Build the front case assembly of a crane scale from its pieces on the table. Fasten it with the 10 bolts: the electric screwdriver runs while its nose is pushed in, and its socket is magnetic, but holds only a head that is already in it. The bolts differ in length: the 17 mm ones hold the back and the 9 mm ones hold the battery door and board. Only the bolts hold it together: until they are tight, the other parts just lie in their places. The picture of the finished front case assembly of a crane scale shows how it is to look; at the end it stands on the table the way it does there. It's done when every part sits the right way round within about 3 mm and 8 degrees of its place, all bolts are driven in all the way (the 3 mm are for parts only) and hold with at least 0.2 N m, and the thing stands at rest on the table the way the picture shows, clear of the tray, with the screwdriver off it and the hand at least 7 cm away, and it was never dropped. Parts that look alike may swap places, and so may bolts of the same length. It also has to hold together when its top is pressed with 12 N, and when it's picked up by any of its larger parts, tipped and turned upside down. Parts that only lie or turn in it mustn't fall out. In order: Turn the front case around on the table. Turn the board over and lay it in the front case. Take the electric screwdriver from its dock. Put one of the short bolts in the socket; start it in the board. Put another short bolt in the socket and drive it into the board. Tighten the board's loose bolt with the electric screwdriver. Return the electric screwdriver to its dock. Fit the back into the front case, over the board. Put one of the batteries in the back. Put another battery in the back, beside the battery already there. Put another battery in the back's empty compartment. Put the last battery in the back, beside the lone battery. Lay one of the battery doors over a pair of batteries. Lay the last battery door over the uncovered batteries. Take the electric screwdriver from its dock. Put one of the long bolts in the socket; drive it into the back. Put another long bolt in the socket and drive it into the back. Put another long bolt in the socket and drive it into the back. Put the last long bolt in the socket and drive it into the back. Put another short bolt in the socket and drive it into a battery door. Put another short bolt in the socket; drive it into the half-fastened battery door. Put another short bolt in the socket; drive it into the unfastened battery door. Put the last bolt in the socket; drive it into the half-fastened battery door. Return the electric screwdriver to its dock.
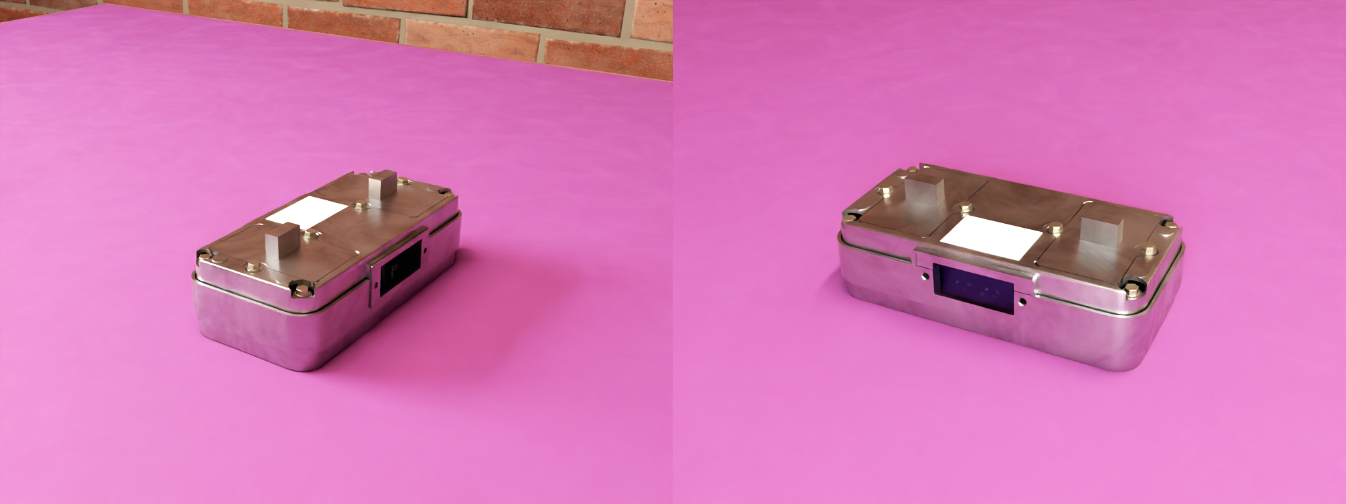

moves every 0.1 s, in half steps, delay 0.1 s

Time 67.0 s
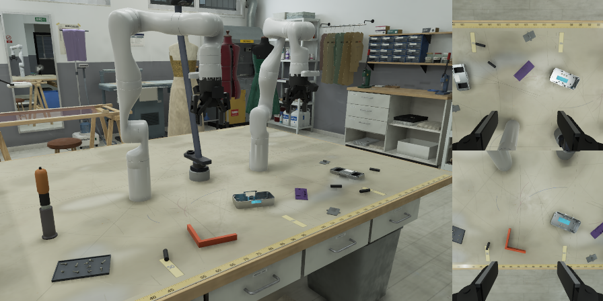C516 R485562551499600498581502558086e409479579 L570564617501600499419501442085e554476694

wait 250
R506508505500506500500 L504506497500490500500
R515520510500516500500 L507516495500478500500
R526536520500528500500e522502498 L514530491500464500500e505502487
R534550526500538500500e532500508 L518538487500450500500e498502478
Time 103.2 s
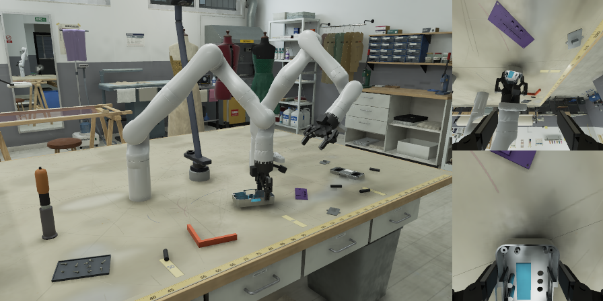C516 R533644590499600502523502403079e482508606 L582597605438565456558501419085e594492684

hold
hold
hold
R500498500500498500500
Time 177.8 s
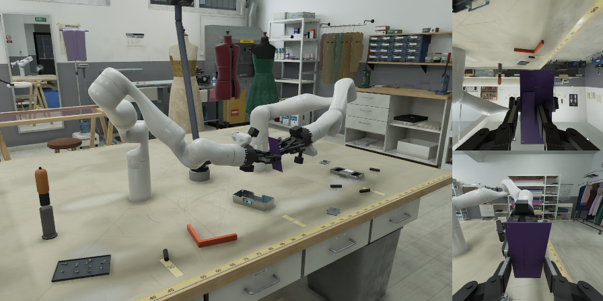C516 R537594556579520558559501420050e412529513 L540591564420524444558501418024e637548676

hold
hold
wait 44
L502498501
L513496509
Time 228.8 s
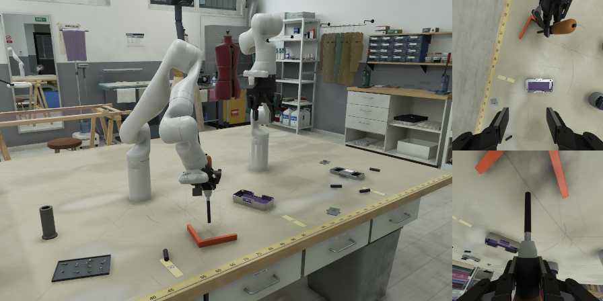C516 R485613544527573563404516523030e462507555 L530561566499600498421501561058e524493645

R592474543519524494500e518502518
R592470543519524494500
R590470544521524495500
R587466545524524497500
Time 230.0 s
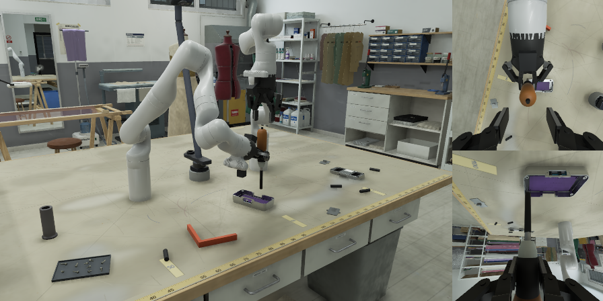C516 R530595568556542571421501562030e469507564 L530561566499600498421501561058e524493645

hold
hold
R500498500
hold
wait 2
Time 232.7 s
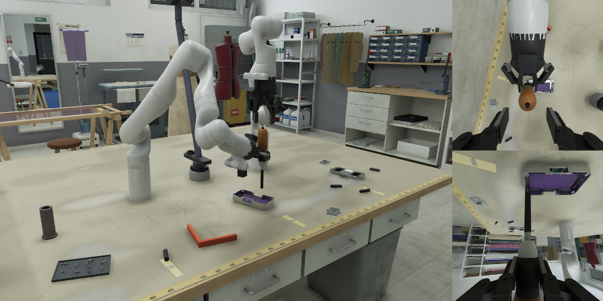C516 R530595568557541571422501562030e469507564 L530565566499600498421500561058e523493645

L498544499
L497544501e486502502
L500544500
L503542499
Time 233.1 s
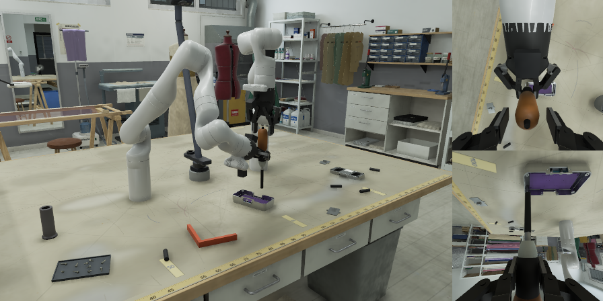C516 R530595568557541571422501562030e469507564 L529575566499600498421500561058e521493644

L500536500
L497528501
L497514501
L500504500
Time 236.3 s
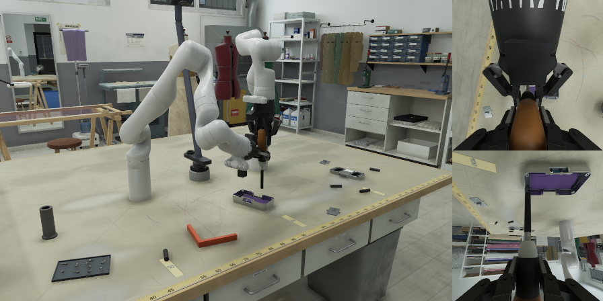C516 R530594568557541571422501562047e469507564 L529583566499600498421500561036e521494644

hold
hold
hold
hold
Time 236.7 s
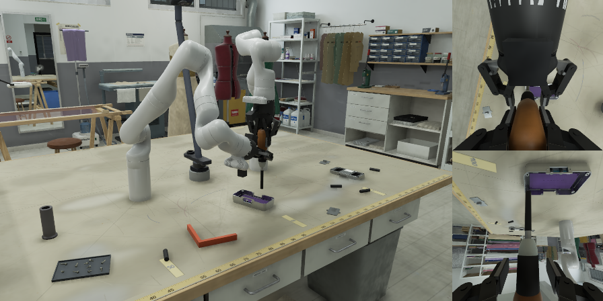C516 R530595568557541571422501562058e469507564 L529583566499600498421501561036e521494644

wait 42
R497498496
R491492486
R480484474
R466476457497500501500
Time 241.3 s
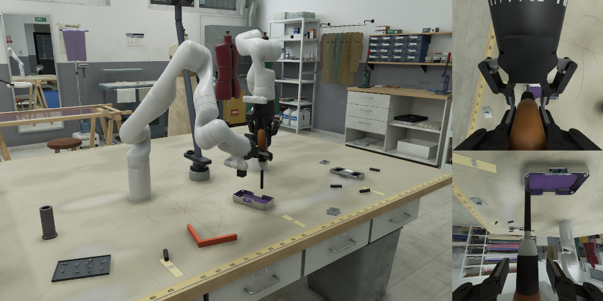C516 R528593566557541571422501562058e467506563 L529583566499600498421501561036e521494644

R452478446492498507500
R434490441477492518500e479478510
R423508444464488526500
R422522451452486532500
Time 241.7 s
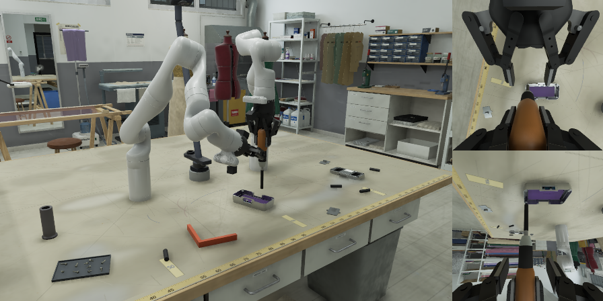C516 R516590555551554567420501560058e462502564 L529583566499600498421501561036e521494644

R420534454446484535500
R419534456443482536500
R417532452444482534500e492468581
R415532451447482529500
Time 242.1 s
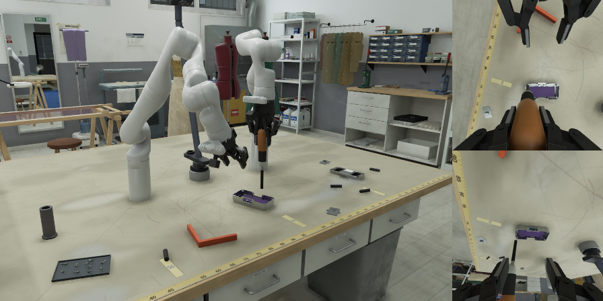C516 R499597545528585544413502550058e459494578 L529583566499600498421500561036e521494644

R413534450451482524500
R411534450459482519500
R412534452467482517460
R411532454473482513460
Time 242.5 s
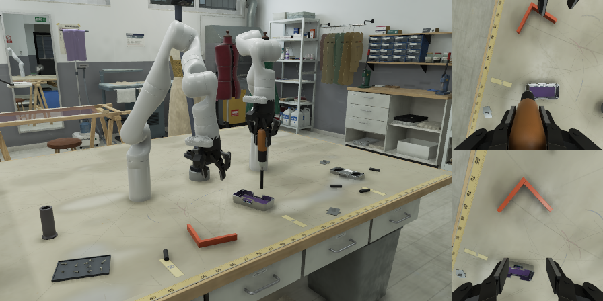C516 R480605535510598517408503538058e455489587 L529583566499600498421500561036e521494644

R413532455478480509460e486492506
R411532454481482506474
R411532454487482504500
R412532452492482503500
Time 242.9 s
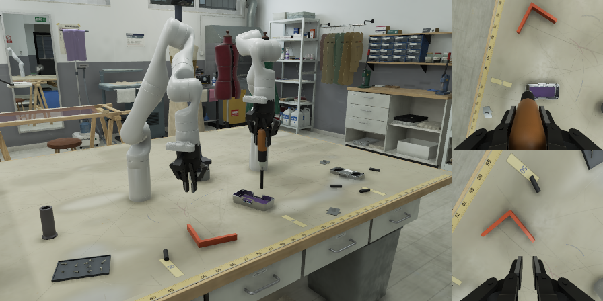C516 R461612525503600503403502525009e451488585 L529583566499600498421501561036e521494644

R412532452496482503500
R413534455497484501500
R416532454498484499500
R414532453500484500500
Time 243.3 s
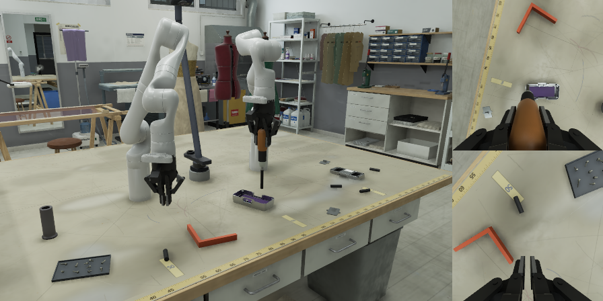C516 R442619515502600501401502512008e447490572 L529583566499600498421501561036e521494644

R413532455500482500500e479518433
R413532455498482499500
R413532455498484499500
R411532454500484500500
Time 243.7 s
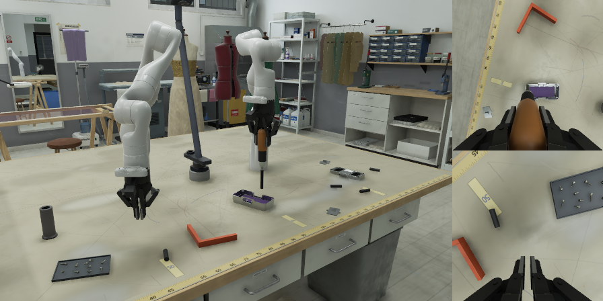C516 R424626505502600501400502498008e441494556 L529583566499600498421501561036e521494644

R411532454500484500500
R412530452497484501500
R415530456498484499500
R424528460498484499500
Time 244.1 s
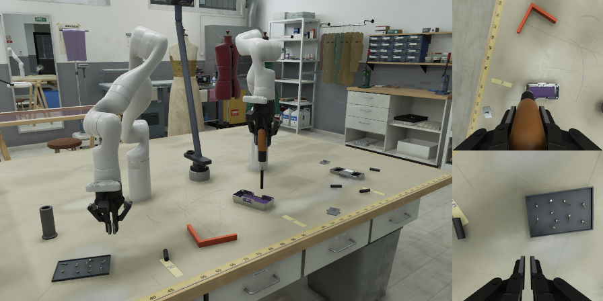C516 R405633495501600502401502486008e430500542 L529583566499600498421501561036e521494644

R434524466500486500500
R455518474500490500500e475522469
R468512483
R486506493498498499500
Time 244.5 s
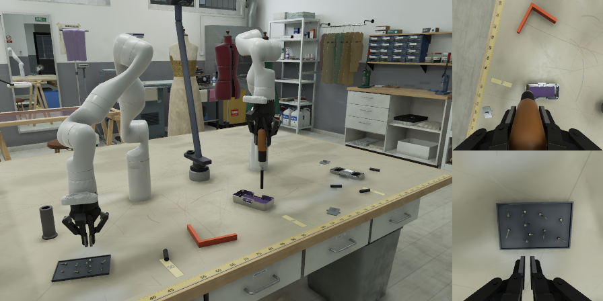C516 R392638488502600502403502477008e423505534 L529583566499600498421501561036e521494644

hold
hold
R503498499499500502500
hold
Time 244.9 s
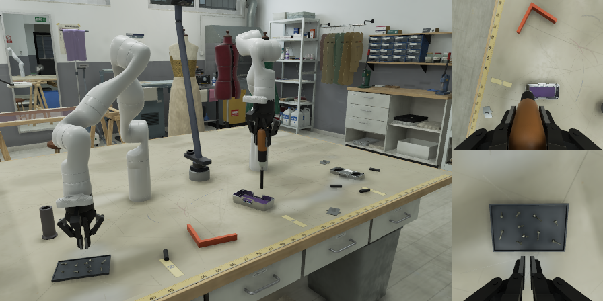C516 R391638488502600502403502477008e423504534 L529583566499600498421501561036e521494644

hold
hold
R500500500
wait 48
R500500500500496500500
R499500497500486500500
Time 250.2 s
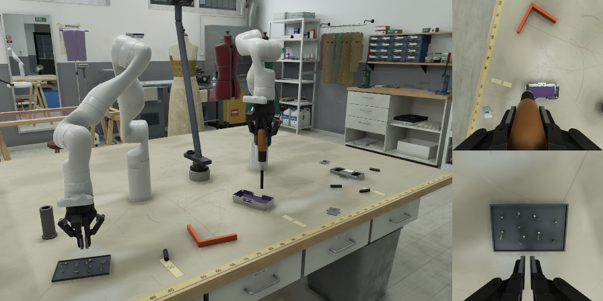C516 R391638487501600501403502476008e423504534 L529583566499600498421501561036e521494644

R499498493500472500500
R501498489502458501500
R501498489502448501500
R501500489502442501500
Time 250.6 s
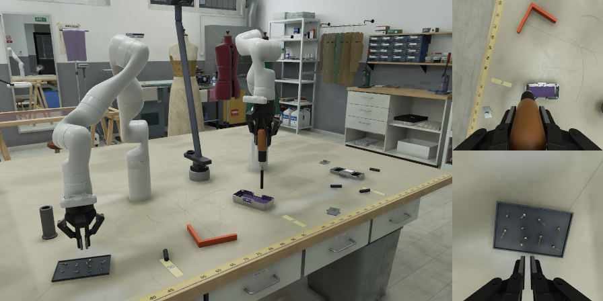C516 R391638486500600502412501453008e420504534 L529583566499600498421501561036e521494644

R499498488502438501500
R501498489502436501500
R500498487502438501500e483500498
R500498487500438500500
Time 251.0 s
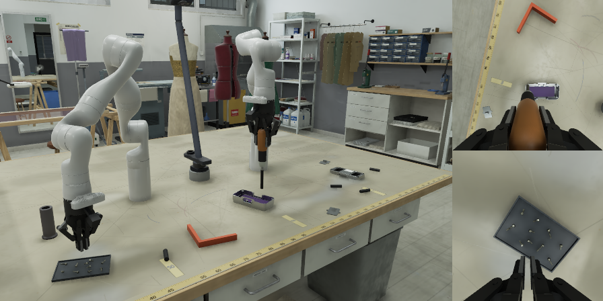C516 R391637482498600503442502418008e416504534 L529583566499600498421501561036e521494644

R499502488502440501500
R499502488499444502500
R503506490500454500500
R498512495500470500500
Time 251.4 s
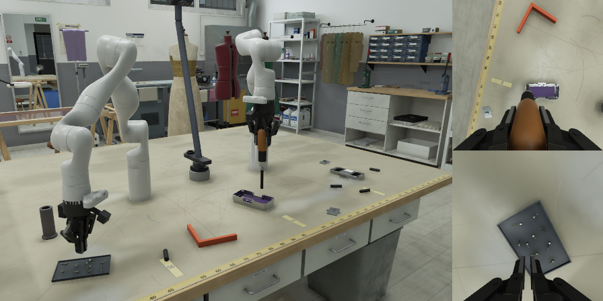C516 R391638479496600502482502402008e411503533 L529583566499600498421501561036e521494644

R502514496500482500500
hold
hold
hold
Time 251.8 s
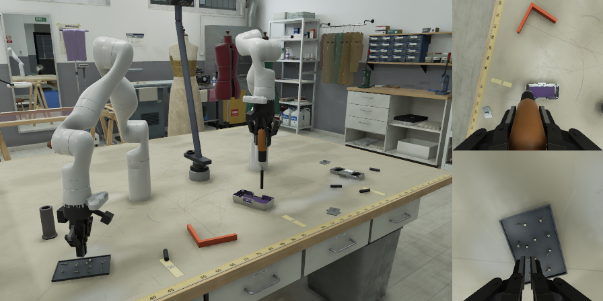C516 R391640479496600502494502400008e410504532 L529583566499600498421501561036e521494644

hold
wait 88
R500502500500494500505
R502508501500482500500
R503514499501472498500
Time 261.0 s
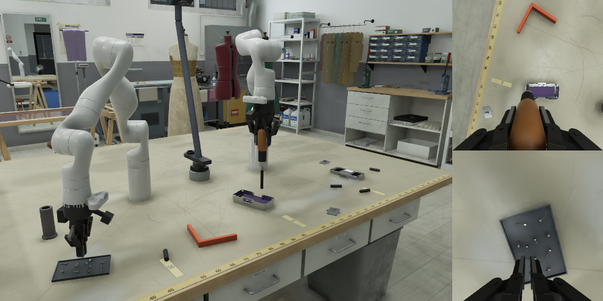C516 R391640478496600502497502400009e410504532 L529583566499600498421501561036e521494644

R504516497501468498500
R502514496500468496500
R503514499501468494500
R501514498500476496500
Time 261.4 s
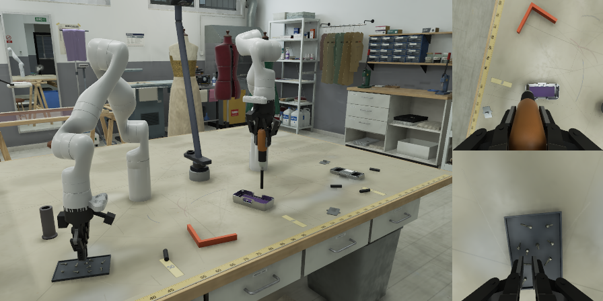C516 R392643478498600502520502402013e404506530 L529583566499600498421501561036e521494644

R503516499499488497500
R500516500
R499514502500500500500
R503508499
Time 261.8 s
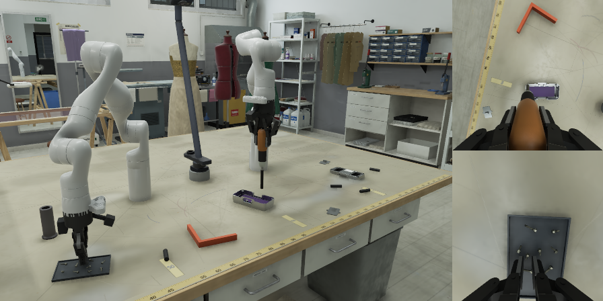C516 R392647478499600501529501404013e402507529 L529583566499600498421501561036e521494644

hold
hold
R500500500
hold
Re474498502
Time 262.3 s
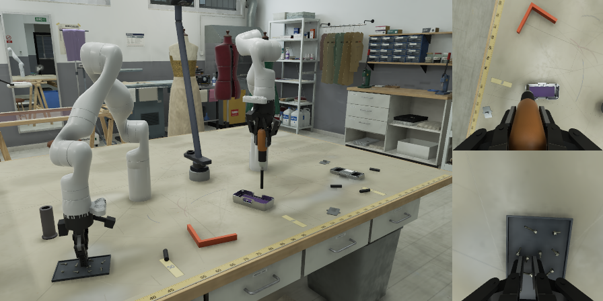C516 R392647478499600501529502404013e403508529 L529583566499600498421501561036e521494644

hold
hold
hold
hold
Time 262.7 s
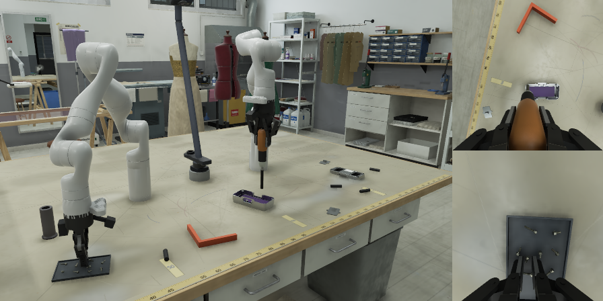C516 R392647478499600501529501404013e399508529 L529583566499600498421501561036e521494644

R500500500500500500494
hold
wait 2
R500500500500500500497
R500500500
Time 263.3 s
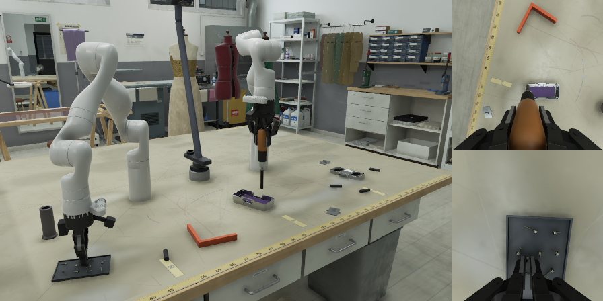C516 R392647478499600501529501404006e399507529 L529583566499600498421501561036e521494644

hold
R500498500
R500494500
R500492500
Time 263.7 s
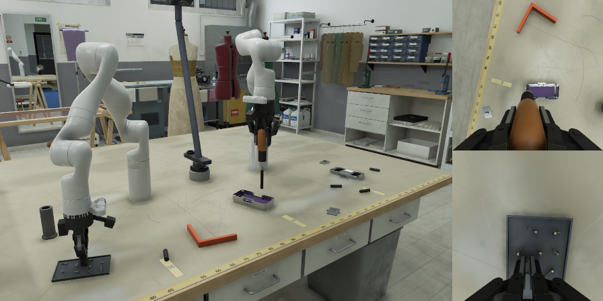C516 R392647478499600501529501404006e399507529 L529583566499600498421501561036e521494644

R500492500
R498494504
R499496506
R497500510
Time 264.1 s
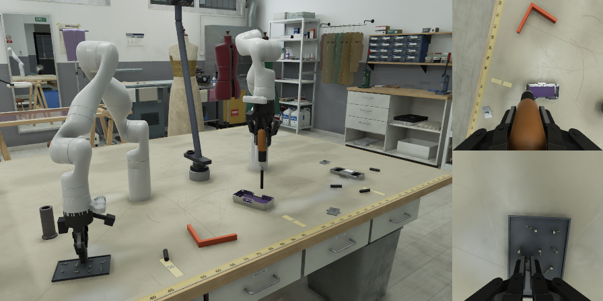C516 R392645478499600501529501404006e399506530 L529583566499600498421501561036e521494644

R498500508
R497502505
R498506504
R499510502
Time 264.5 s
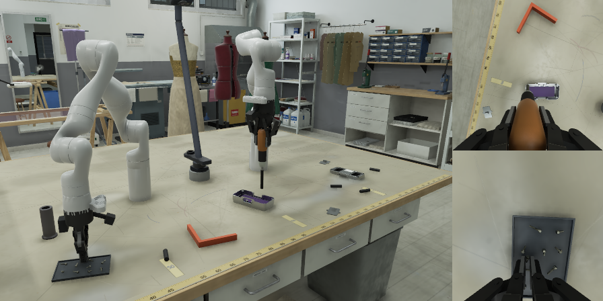C516 R392646480499600501529501404006e399506531 L529583566499600498421501561036e521494644

R502508501500500500508
R502504501
hold
hold
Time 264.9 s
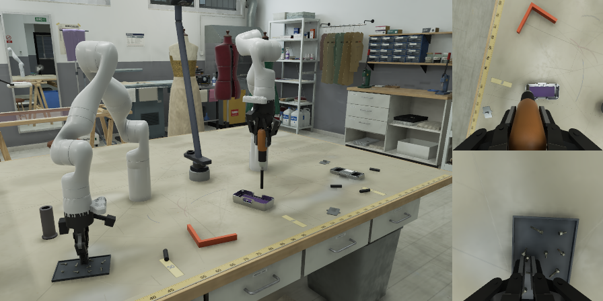C516 R392647480499600501529501404014e399506530 L529583566499600498421501561036e521494644

hold
hold
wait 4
Re442504504
R500496500
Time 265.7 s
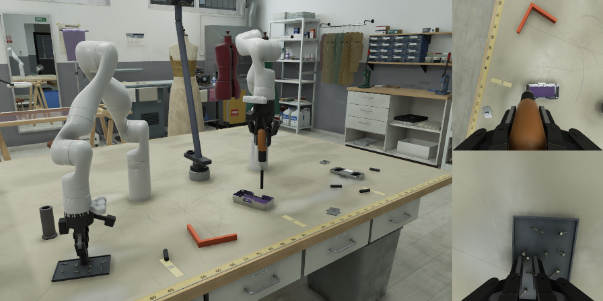C516 R392647480499600501529501404014e396506531 L529583566499600498421501561036e521494644

R498488499500500500500
R499478497500504500495 L500496500
R496470498500512504500
R496470500500516504500
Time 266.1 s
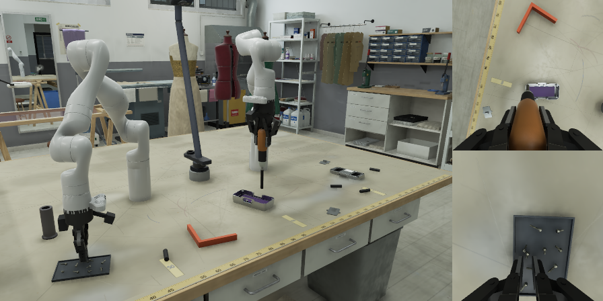C516 R391643480497600501525502403011e393504533 L529583566499600498421501561036e521494644

R496476500500514504500
R493486501500510504500
R501494498499504502500
hold
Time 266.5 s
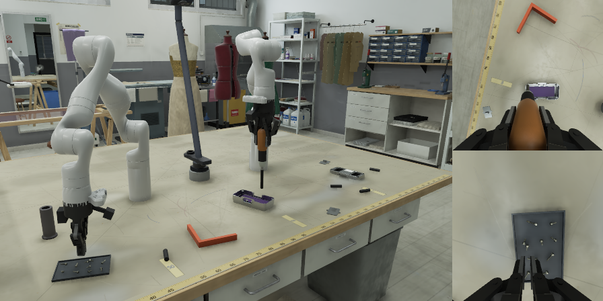C516 R391639480495600501518502402008e395503535 L529583566499600498421501561036e521494644

hold
hold
hold
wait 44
R500504500500504500500
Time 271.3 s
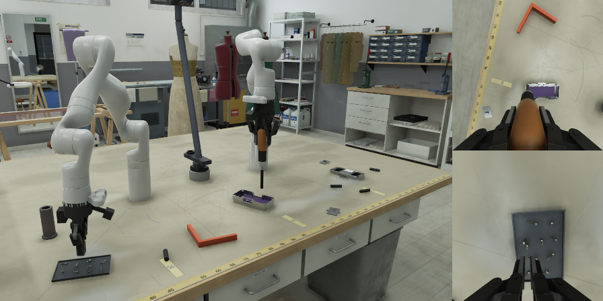C516 R390640480495600501517502402008e396503535 L529583566499600498421501561036e521494644

R502512501500508500500
R501520503500512500500
R501520503500512500500
R501514503500510500500
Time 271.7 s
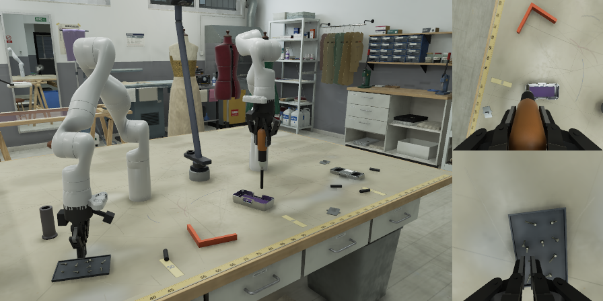C516 R390643480495600501510502400008e396504533 L529583566499600498421501561036e521494644

hold
hold
hold
hold
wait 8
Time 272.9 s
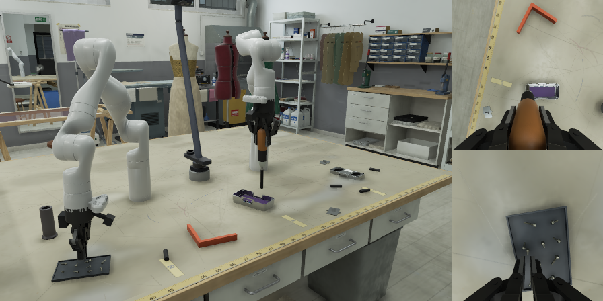C516 R391644480495600501508502400008e397505532 L529583566499600498421501561036e521494644

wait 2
R498502499
R498506499
R498510499
R500510500
R500510500
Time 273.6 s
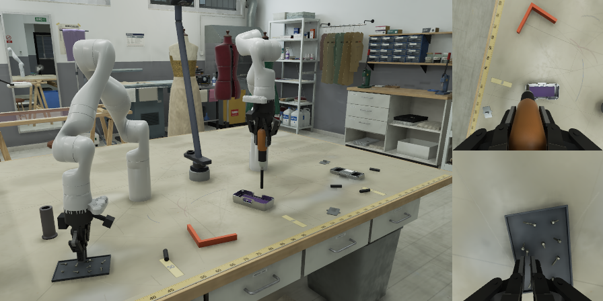C516 R390645480495600501507502400008e397506531 L529583566499600498421501561036e521494644

R500512500
R500510500
R500506500
R500504500
